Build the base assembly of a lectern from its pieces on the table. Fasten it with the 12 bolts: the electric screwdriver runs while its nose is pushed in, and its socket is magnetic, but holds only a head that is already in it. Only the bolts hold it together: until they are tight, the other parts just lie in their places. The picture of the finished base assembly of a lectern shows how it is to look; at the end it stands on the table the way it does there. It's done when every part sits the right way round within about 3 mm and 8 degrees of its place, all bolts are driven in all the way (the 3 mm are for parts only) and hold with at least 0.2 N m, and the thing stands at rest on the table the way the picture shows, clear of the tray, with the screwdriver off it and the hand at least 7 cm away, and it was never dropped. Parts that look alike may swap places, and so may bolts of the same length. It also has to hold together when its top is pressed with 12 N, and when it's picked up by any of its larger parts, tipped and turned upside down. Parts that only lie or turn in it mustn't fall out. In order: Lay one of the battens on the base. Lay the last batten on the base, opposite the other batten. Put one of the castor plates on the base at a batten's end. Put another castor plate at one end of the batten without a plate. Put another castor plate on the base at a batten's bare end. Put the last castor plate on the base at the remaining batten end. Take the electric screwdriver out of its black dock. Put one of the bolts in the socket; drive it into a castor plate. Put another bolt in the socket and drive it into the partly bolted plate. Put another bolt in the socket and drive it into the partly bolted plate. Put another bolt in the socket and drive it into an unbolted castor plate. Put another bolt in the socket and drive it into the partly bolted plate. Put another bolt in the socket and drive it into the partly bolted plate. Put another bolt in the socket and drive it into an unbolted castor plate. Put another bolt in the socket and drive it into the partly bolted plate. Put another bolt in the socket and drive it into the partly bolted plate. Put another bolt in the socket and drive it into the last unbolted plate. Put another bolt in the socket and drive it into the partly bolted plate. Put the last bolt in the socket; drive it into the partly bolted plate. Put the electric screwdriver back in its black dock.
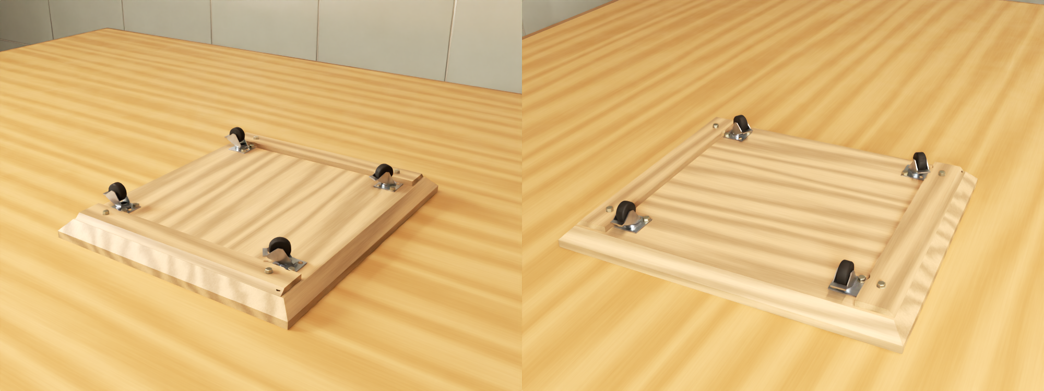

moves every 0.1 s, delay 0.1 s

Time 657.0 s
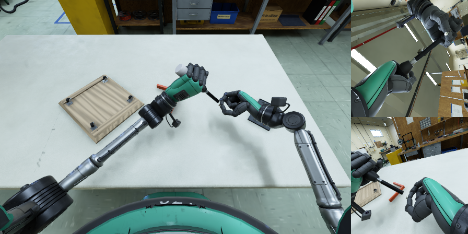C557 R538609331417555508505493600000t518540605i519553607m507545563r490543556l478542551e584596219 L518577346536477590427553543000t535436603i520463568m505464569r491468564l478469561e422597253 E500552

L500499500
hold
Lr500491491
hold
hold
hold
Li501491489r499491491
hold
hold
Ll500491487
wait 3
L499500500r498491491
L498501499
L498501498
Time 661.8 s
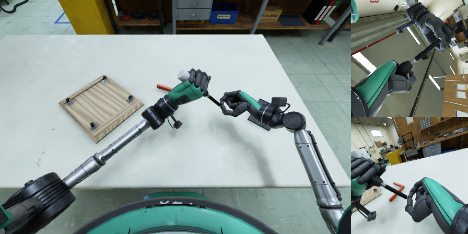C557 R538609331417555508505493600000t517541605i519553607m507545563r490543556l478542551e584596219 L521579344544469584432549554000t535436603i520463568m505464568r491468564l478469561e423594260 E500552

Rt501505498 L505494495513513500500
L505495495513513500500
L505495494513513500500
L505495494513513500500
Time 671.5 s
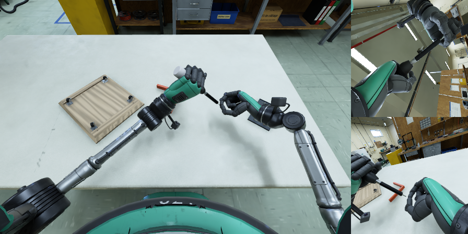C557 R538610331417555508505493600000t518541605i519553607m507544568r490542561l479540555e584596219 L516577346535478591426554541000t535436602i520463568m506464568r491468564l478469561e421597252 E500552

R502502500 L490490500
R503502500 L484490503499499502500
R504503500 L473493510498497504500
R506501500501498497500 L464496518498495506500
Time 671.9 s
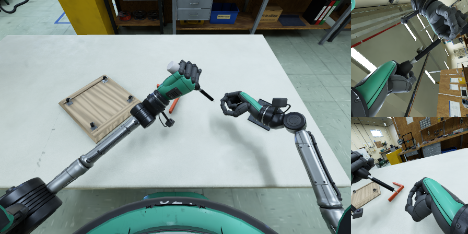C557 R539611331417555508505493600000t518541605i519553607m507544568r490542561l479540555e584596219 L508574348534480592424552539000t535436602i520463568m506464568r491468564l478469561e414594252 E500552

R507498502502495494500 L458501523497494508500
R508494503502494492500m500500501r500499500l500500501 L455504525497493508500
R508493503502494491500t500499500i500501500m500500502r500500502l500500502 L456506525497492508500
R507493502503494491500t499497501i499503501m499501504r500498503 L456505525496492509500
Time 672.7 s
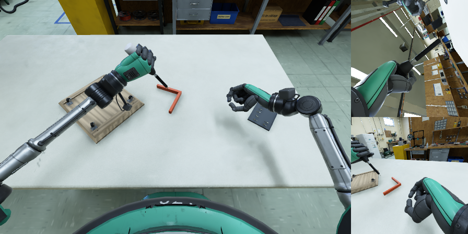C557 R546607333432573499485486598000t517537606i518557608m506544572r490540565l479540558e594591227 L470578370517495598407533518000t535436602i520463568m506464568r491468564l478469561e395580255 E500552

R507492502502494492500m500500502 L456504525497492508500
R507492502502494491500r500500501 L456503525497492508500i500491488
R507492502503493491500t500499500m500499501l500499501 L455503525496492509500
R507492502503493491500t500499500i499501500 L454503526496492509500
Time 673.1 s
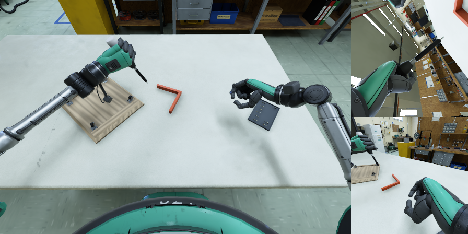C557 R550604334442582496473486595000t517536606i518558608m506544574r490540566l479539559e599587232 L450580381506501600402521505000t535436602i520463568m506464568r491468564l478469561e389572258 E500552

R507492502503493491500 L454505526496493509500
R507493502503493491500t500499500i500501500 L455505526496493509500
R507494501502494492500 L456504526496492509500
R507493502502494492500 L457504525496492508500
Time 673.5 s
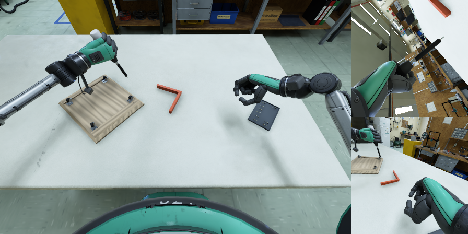C557 R553601335454589494462486591001t517535606i518559608m506544574r490540566l478539560e603584236 L430583393494505600400508494000t535436602i520463568m506464568r491468564l478469561e387564264 E500552

R508493502503493491500 L458505524496492508500
R508493502503493491500 L457505525496492509500
R507493502503494491500 L457505526496493509500
R506493502503494491500 L458506525496493508500
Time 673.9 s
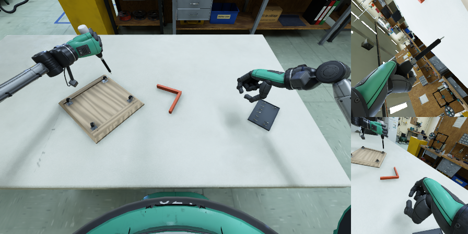C557 R557599336467594494451488587002t517535606i518559608m506543574r490540566l478539560e606580240 L410585404482508598402494483000t535436602i520463568m506464568r491468564l478469561e389558272 E500552

R507493502503493491500 L461508523496493508500i501492488
R507493502502493492500 L471511517497495506500
R507493501502494492500 L485515508498497503500
R506492501503494491500 L496518502
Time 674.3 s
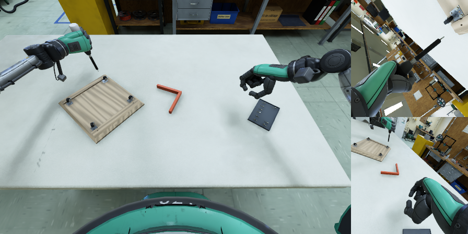C557 R561596337480598495442492581002t517535606i518559608m506543574r490540566l478539560e608576244 L397591411475510596404485476000t535436602i520463568m506464568r491468564l478469561e395556280 E500552

R506493502503493491500 L500515499
R506494502503493491500 L501512499
R507494502503493491500 L500508500
R507494501502494492500 L501505500
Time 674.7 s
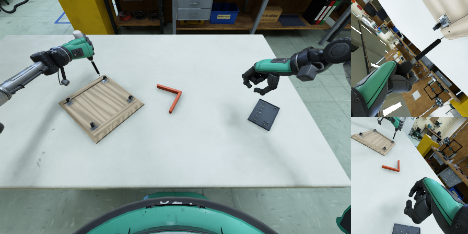C557 R564594338494600498433497574002t517535606i518559608m506543574r490540566l478539560e610573247 L397596411474510596404485476000t535436602i520463568m506464568r491468564l478469561e399559281 E500552

R505495501502496494500 L500504499
R503497500501497497500 L501502499
hold
hold
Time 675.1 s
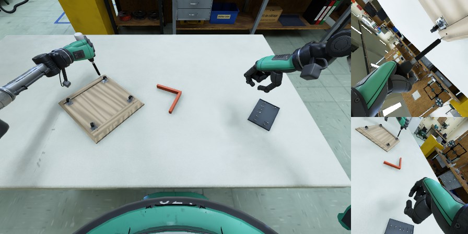C557 R566592338500600499430500571002t517535606i518559608m506543574r490540566l478539560e611571249 L397598411474510596404485476000t535436602i520463568m506464568r491468564l478469561e399560282 E500552

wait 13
L500500499
L499500498
L499500498m499491492
L499500499
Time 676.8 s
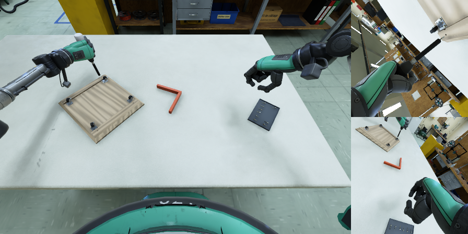C557 R566592338500600499430500571002t517535606i518559608m506543574r490540566l478539560e611571249 L397598411474510596404485476000t535436602i520463568m505464568r491468564l478469561e399560281 E500552

L500501500
hold
L501500500
L500500499
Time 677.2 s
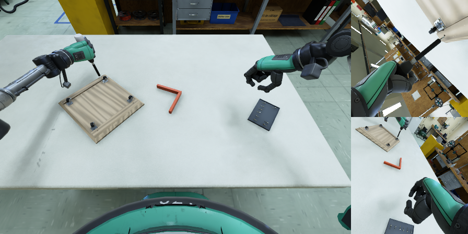C557 R566592338500600499430500571002t517535606i518559608m506543574r490540566l478539560e611571249 L397599411474510596404485476000t535436602i520463568m505464568r491468564l478469561e400560282 E500552

L500501499
L501500499
L502500500
L500500501
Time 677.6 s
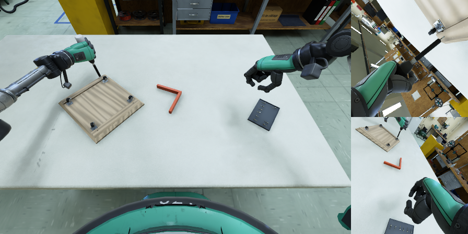C557 R566592338500600500430500571002t517535606i518559608m506543574r490540566l478539560e611571249 L397599411474510596404485476000t535436602i520463568m505464568r491468564l478469561e400561282 E500552

L499500501m500492492
L498500500
L498501498
hold
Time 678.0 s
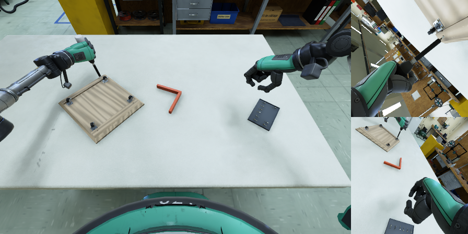C557 R566592338500600500430500571002t517535606i518559608m506543574r490540566l478539560e611571249 L396600411474510596404485476000t535436602i520463568m505464568r491468564l478469561e401561282 E500552

L500501498
L502501498
L502501499
L501500501
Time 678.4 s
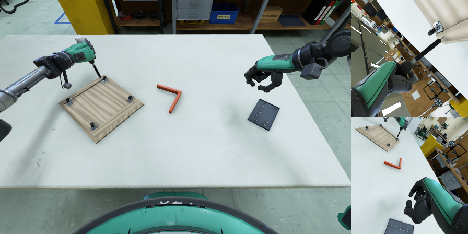C557 R566592338500600500430500571002t517535606i518559608m506543574r490540566l478539560e611571249 L397600411474510596404485476000t535436602i520463568m505464568r491468564l478469561e400561282 E500552

L501500502
L500500502
hold
L499499499
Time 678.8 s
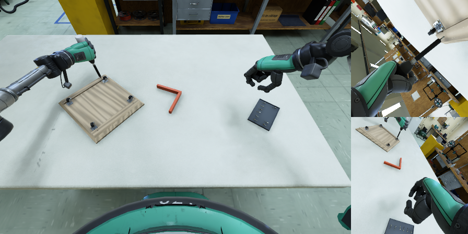C557 R566592338500600500430500571002t517535606i518559608m506543574r490540566l478539560e611571249 L397600411474511596404485476000t535436602i520463568m505464568r491468564l478469561e401560283 E500552

hold
hold
L500500499m500491492
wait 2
L500500500
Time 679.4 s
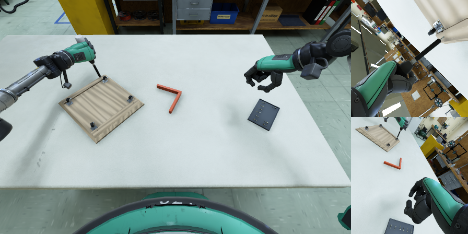C557 R566592338500600500430500571002t517535606i518559608m506543574r490540566l478539560e611571249 L397600411474510596404485476000t535436602i520463568m505464568r491468564l478469561e400561282 E500552

hold
hold
hold
Le505509498
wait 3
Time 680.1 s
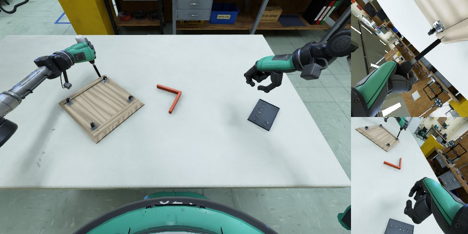C557 R566592338500600500430500571002t517535606i518559608m506543574r490540566l478539560e611571249 L397600411474510596404485476000t535436602i520463568m505464568r491468564l478469561e402563282 E500552

Ll500491488
L500498500
L500496500i501491489
L500495499
hold
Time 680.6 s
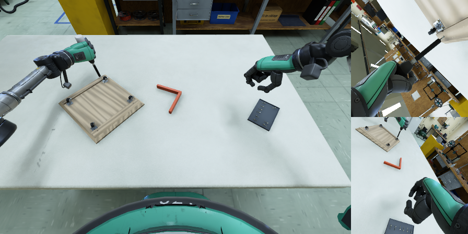C557 R566593338500600499430500571002t517535606i518559608m506543574r490540566l478539560e611571249 L397599411474510596404485476000t535436602i520462568m505464568r491468564l478469561e401563281 E500552

hold
hold
hold
L500499500m500492492
L500499500
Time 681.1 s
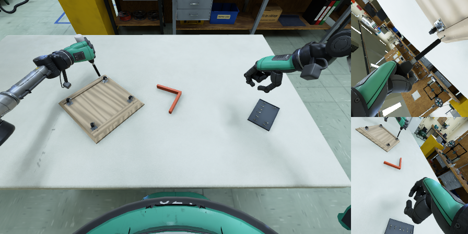C557 R566593338500600499430500571002t517535606i518559608m506543574r490540566l478539560e611571249 L397599411474510596404485476000t535436602i520462568m506464568r491468564l478469561e401563281 E500552

L500499500
L501500500
hold
L500501500
L500501500i501492488
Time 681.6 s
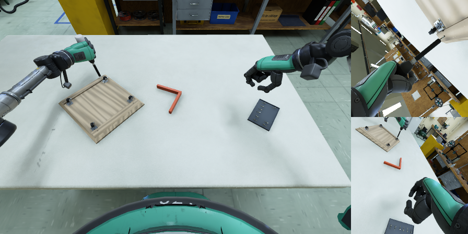C557 R566593338500600500430500571002t517535606i518559608m506543574r490540566l478539560e611571249 L397599411474510596404485476000t535436602i520462568m506464568r491468564l478469561e401563281 E500552

L500500500
L500500499
L500501499l500492487
L501501499r500490492
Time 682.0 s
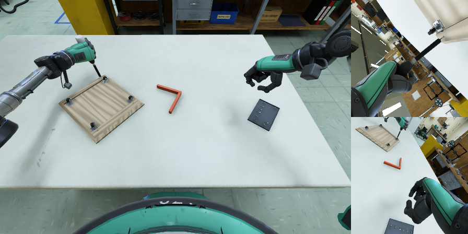C557 R566593338500600500430500571002t517535606i518559608m506543574r490540566l478539560e611571249 L397600411474510596404485476000t535436602i520463568m506464568r491468564l478469561e402563282 E500552

L501501500
L500500501
L500500502
L499500501
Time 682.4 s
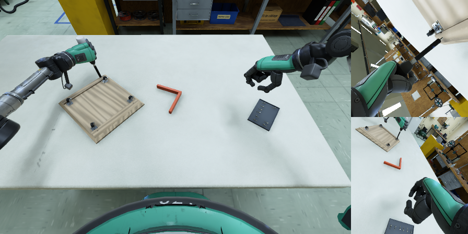C557 R566592338500600499430500571002t517535606i518559608m506543574r490540566l478539560e611571249 L397601411474510596404485476000t535436602i520463568m506464568r492468564l478469561e403563282 E500552

L498500499r498491491
L498500498
L499500497
L501501498
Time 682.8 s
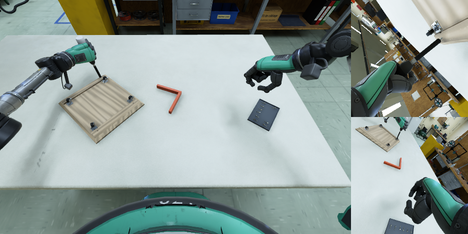C557 R566593338500600500430500571002t517535606i518559608m506543574r490540566l478539560e611571249 L397601411474510596404485476000t535436602i520463568m506464568r491468564l478469561e403564282 E500552

L502501499
L502501501
hold
L500500501l501491487
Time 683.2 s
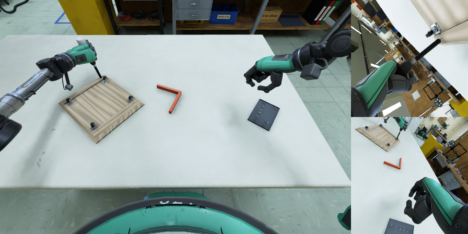C557 R566593338500600500430500571002t517535606i518559608m506543574r490540566l478539560e611571249 L397602411474510596404485476000t535436602i520463568m506464568r491468564l478469561e403564282 E500552

L499500501
L499500500
L499500499
hold
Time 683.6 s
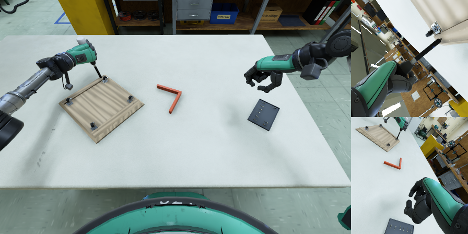C557 R566593338500600500430500571002t517535606i518559608m506543574r490540566l478539560e611571249 L397602411474510596404485476000t535436602i520463568m506464568r491468564l479469561e404563283 E500552

L500501499
L500500499
hold
hold
hold
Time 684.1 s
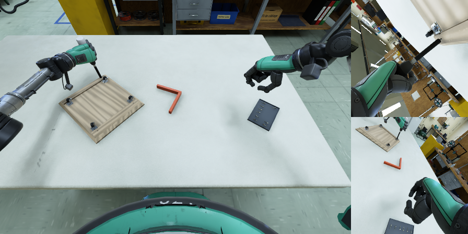C557 R566593338500600500430500571002t517535606i518559608m506543574r490540566l478539560e611571249 L397602411474510596404485476000t535436602i520463568m506464568r491468564l479469561e403564283 E500552

hold
Ll500491488
Le503506499
Li500491488
hold
L500500500500500500500m499492492
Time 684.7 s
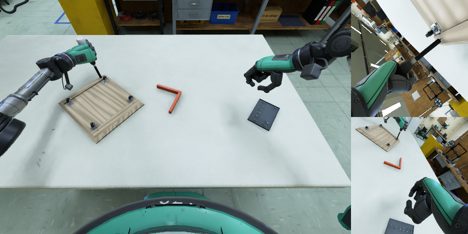C557 R566592338500600500430500571002t517535606i518559608m506543574r490540566l478539560e611571249 L397602411474510596404486476000t535436602i520463568m505464568r491468564l478469561e404565282 E500552

hold
L500501499
L499502500
L499503500
hold
L500503500m500492492
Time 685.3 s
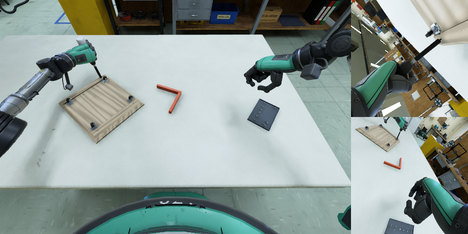C557 R566592338500600500430500571002t517535606i518559608m506543574r490540566l478539560e611571249 L397602411474510596404486476000t535436602i520462568m505464568r491468564l478469561e405565283 E500552

Lr500491491l500492488
hold
Li501492488
hold
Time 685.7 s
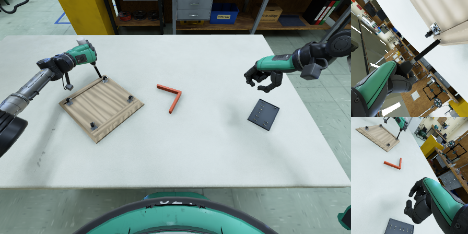C557 R566592338500600500430500571002t517535606i518559608m506543574r490540566l478539560e611571249 L397602412474510596404486476000t535436602i520463568m505464568r491468563l478469561e405565283 E500552

hold
L500503499
Lr499491491
hold
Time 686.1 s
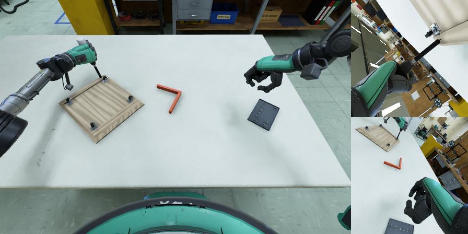C557 R566592338500600500430500571002t517535606i518559608m506543574r490540566l478539560e611571249 L397602411474510596404486476000t535436602i520463568m505464568r491468563l478469561e405565283 E500552

L500504499m500492492
Ll500492487
hold
hold
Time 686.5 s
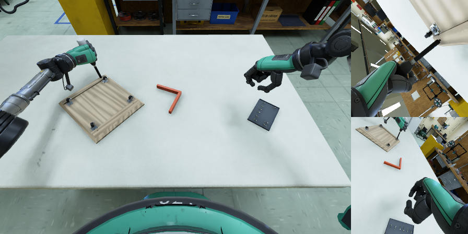C557 R566592338500600500430500571002t517535606i518559608m506543574r490540566l478539560e611571249 L397603411474510596404486476000t535436602i520463568m505464568r491468563l478469561e405565283 E500552

L500504500
Lr498491492
hold
hold
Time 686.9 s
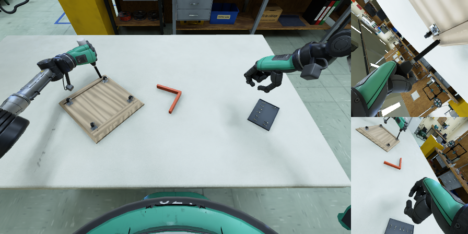C557 R566592338500600500430500571002t517535606i518559608m506543574r490540566l478539560e611571249 L397603412474511596404486476000t535436602i520463568m505464568r491468563l478469561e406565284 E500552

L500504499
hold
hold
Ll501491488
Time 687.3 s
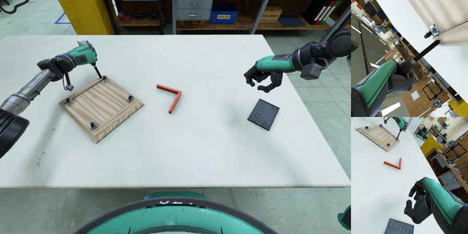C557 R566592338500600500430500571002t517535606i518559608m506543574r490540566l478539560e611571249 L397603412474511596404486476000t535436602i520463568m505464568r490468564l478469561e406565284 E500552

Lr499491492
L500504499
hold
hold
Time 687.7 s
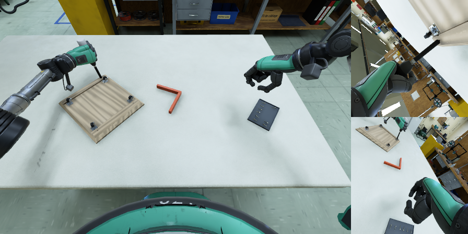C557 R566592338500600500430500571002t517535606i518559608m506543574r490540566l478539560e611571249 L397603411474510596404486476000t535436602i520463568m505464568r490468564l478469561e406565284 E500552

L500504500r500491491
hold
hold
R499500501 Lm501491492
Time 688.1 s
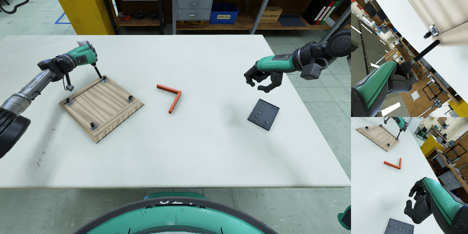C557 R566592338500600500430500571002t517535606i518559608m506543574r490540566l478539560e611571249 L397603412474511596404486476000t535436602i520463568m505464568r491468563l478469561e406565284 E500552

L500504499i501491489
hold
hold
Lm500492492
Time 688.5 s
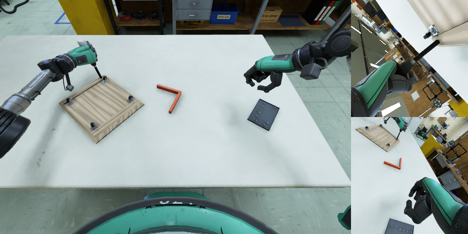C557 R565592338500600500430500571002t517535606i518559608m506543574r490540566l478539560e611571249 L397603412474511596404486476000t535436602i520462568m506464568r491468563l478469561e406565284 E500552

Lr499491492
L500504499m499492492
Ll500492488
Lr498491491
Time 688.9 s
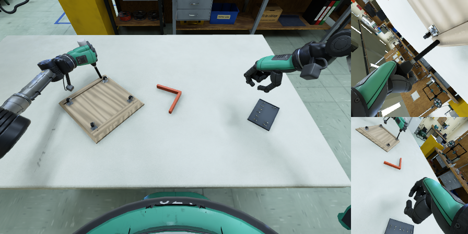C557 R565592338500600500430500571002t517535606i518559608m506543574r490540566l478539560e611571249 L397604412474510596404485476000t535436602i520462568m506464568r491468564l478469561e406565284 E500552

L500504500
hold
Li501492488
L500504499
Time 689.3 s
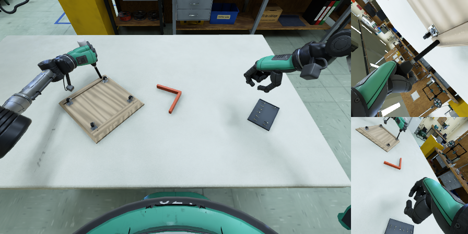C557 R565592338500600500430500571002t517535606i518559608m506543574r490540566l478539560e611571249 L397604412474511596404486476000t535436602i520462568m505464568r490468563l478469561e407565285 E500552

hold
hold
hold
Lr499490492
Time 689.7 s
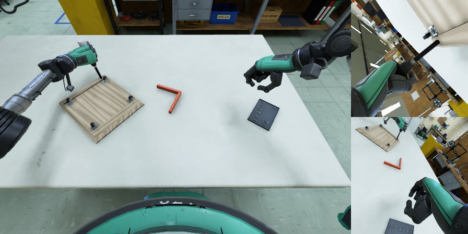C557 R565592338500600500430500571002t517535606i518559608m506543574r490540566l478539560e611571249 L397604412474511596404486475000t535436603i520463568m505464568r490468563l478469561e406565284 E500552

hold
L500504499
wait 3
Lr500491491
Lm500491493
L499498500
